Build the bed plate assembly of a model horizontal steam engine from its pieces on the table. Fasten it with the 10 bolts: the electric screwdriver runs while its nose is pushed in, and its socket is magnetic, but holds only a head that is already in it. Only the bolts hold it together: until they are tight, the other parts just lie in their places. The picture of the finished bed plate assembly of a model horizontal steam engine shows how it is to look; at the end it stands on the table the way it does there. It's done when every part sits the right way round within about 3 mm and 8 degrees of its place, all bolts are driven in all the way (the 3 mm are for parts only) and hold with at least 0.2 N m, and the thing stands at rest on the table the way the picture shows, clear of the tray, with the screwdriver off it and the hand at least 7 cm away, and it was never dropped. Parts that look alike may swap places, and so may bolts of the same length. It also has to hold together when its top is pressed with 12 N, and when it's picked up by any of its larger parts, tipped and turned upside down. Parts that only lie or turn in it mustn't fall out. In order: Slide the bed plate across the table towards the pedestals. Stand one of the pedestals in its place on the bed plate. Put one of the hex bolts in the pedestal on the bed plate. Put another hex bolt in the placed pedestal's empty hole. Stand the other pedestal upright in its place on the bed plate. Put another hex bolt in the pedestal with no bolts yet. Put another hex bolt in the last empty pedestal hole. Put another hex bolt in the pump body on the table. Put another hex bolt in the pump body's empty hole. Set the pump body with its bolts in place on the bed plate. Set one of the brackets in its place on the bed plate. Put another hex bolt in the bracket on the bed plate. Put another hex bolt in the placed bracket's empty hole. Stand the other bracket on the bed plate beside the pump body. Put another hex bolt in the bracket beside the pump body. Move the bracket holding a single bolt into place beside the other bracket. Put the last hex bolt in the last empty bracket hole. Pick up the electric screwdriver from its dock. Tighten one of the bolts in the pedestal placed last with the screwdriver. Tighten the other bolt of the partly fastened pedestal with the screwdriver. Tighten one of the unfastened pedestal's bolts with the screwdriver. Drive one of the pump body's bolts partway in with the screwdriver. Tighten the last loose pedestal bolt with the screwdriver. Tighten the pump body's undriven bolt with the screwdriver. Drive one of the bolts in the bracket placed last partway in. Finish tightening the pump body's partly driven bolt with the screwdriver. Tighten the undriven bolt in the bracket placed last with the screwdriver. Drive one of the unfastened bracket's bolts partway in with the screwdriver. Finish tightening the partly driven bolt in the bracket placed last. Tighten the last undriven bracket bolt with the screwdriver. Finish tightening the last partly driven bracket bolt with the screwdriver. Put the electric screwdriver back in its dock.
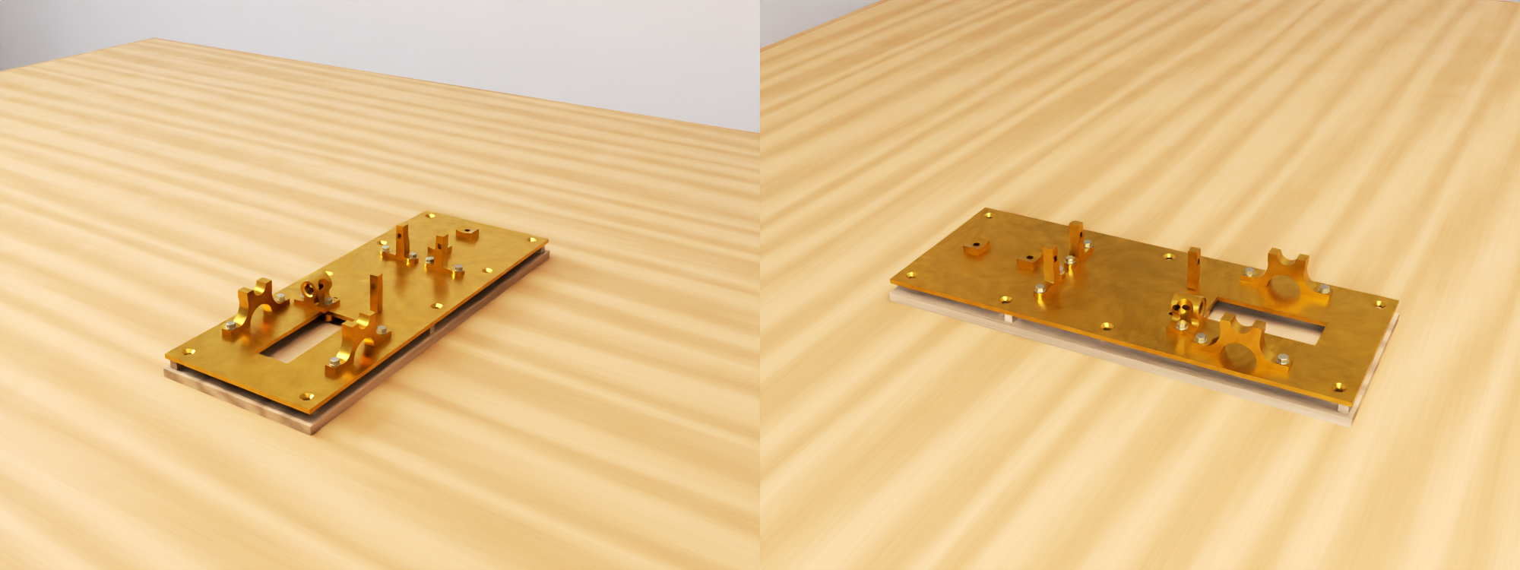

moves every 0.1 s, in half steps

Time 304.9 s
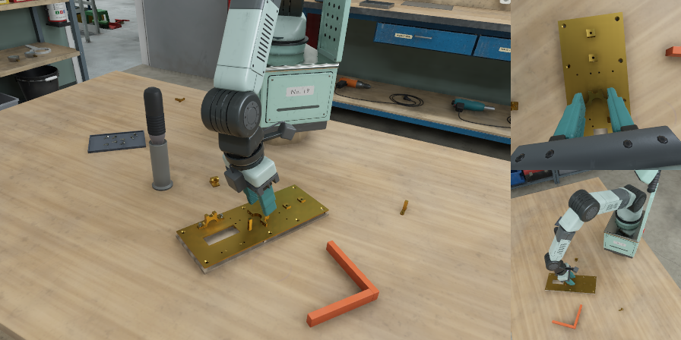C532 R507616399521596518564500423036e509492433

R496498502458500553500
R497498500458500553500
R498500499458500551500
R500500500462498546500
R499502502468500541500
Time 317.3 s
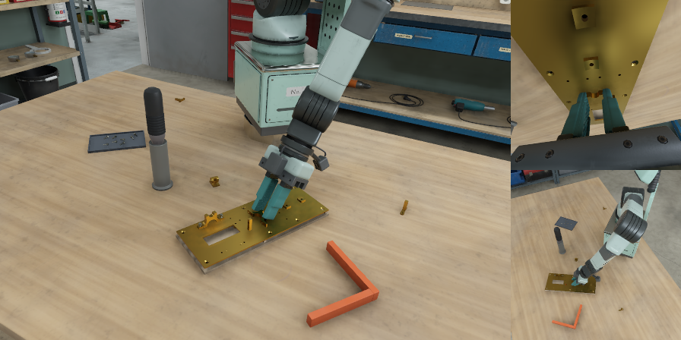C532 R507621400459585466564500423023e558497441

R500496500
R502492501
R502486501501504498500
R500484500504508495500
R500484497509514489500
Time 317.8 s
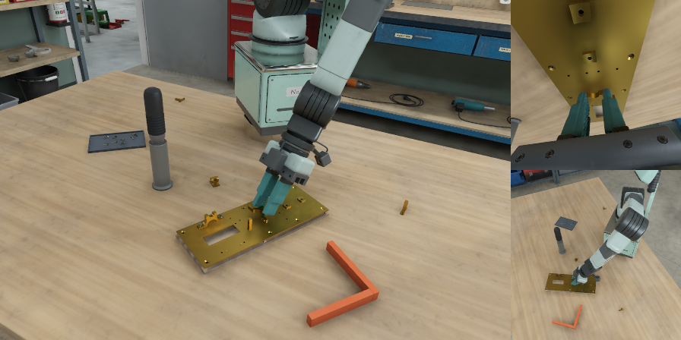C532 R507618400460587470561501421023e558495442

R501490496513522482500
R501496496516532474500
R499498494517540467500
R501500496518542460500e433490478
R503500497516546456500
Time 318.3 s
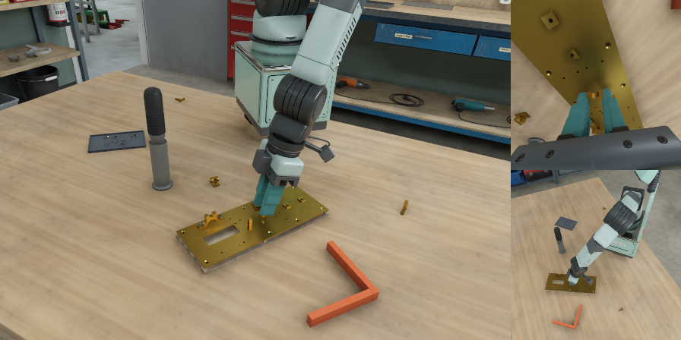C532 R507617399477597492536501407023e547492439

R504500495512548455500
R504500495507548454500
R503502497501548452500
R501502496497550451500
R502502494493548452500
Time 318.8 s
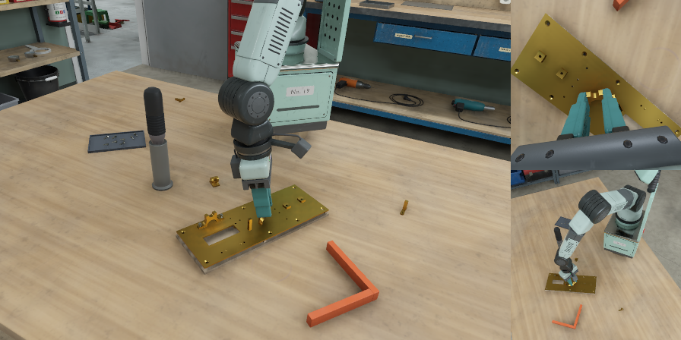C532 R508618397523597497487500401023e520490434

R501500496490548453500
R503500497486548454500e380506512
R503500497482548456500
R504502498479548459500
R501502498476548460500e394532524
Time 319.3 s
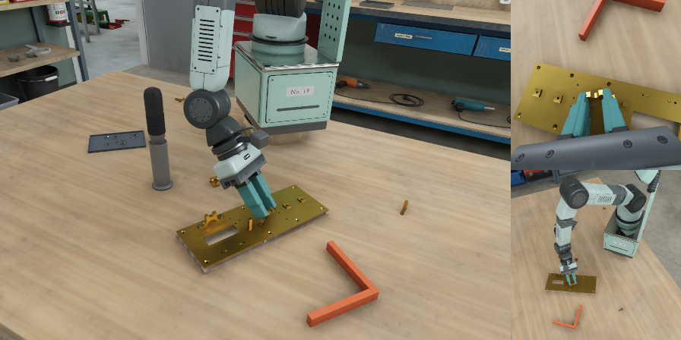C532 R509617396552578465445500417023e488492438

R503502500474546465500
R503500500473542470500
R500500500477534478500
R500500500482526485500
R500502500486518488500
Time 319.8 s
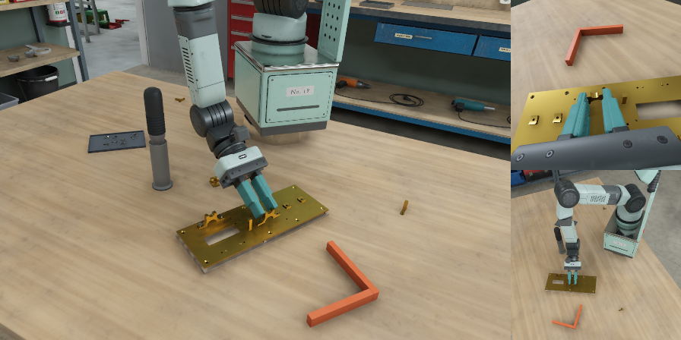C532 R509617396552557436422500437023e472503441

R500502500491512492500
R502502501
R502504501
R502508501500500500500
R500510500
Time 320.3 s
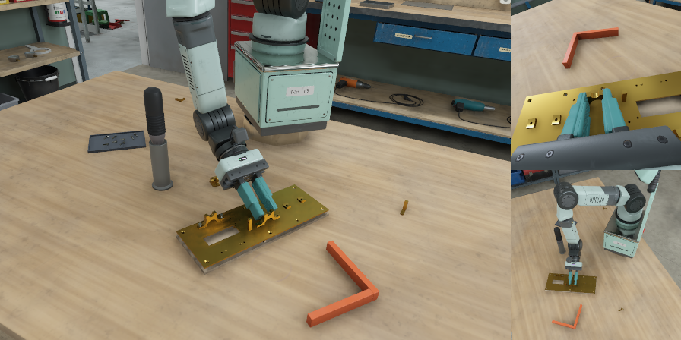C532 R509618396550553431419500442023e470506441

R500508500
R500504500
R500502500
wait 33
R500500500500500500514
R500500500500500500507
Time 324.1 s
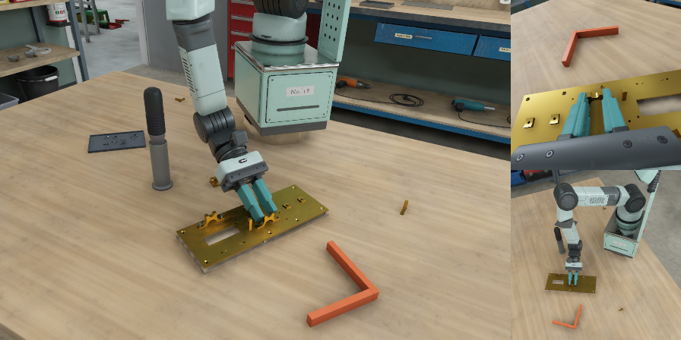C532 R509619396550553431419500442023e470508441

hold
hold
hold
hold
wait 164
R500494500
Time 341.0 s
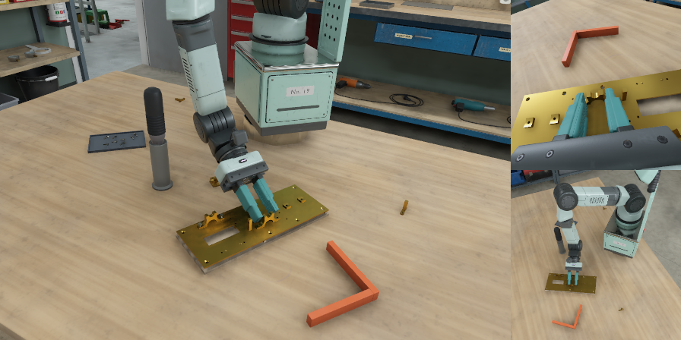C532 R509619396550553431419500442030e470508441

R500486500
R501476498
R501472498
R501472498502494501500
R500474500505488504500
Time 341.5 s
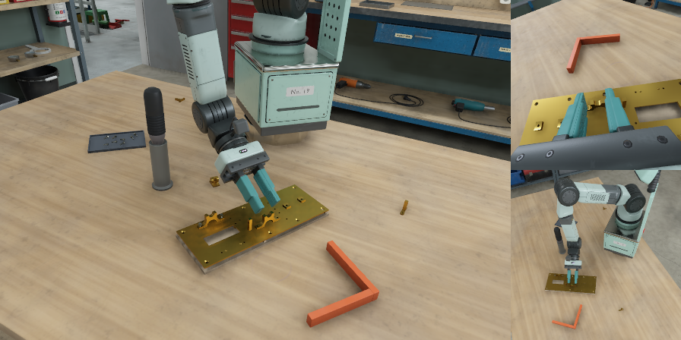C532 R509613395551553432420500440030e471501442

R500484500508480506500
R500492500511470509489
R501498498513460513500e527476496
R500500500514452517500
R500500500515446523500
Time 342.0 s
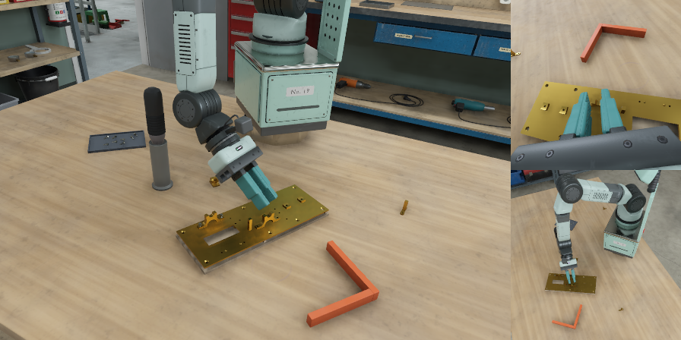C532 R509611395562565455441500419019e476494442

R500500500515442526500
R503500500512440526500e578494469
R503500500508440528500
R504500501505440528500
R502500501504440529500
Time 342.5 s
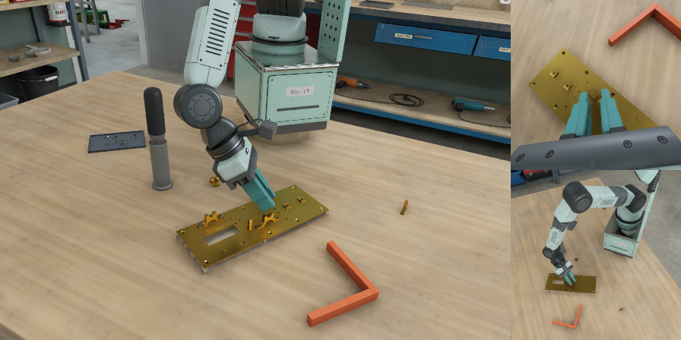C532 R510611395554584499498500400019e495493436

R502502501500440528500
R503502500497440529500
R501500498494446526500
R501500498491452524500
R500500500490460518500e545494499
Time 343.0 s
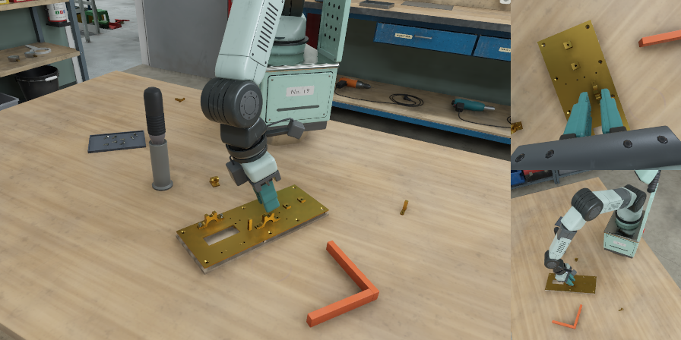C532 R510611395529595515546500411019e511492433

R503504500494468513500
R500510500495480509500
R500516500496488505500
hold
R500504500
